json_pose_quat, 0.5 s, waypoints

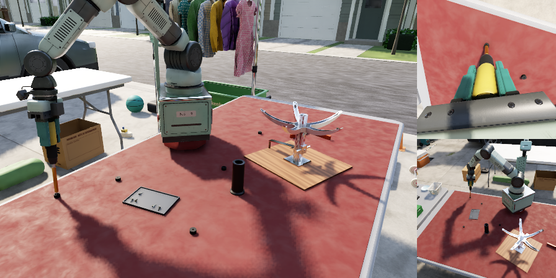R -441 -341 183, -3 -15 -99, 34 93 -15, 34. Camera -134 -1239 548, 18 90 -40, 98 -19 1
{"arm": {"position": [-0.441, -0.341, 0.183], "rotation": [0.004, -0.171, -0.982, 0.076], "gripper": 0.034}}

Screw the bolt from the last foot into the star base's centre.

{"arm": {"position": [-0.441, -0.341, 0.181], "gripper": 0.000}}
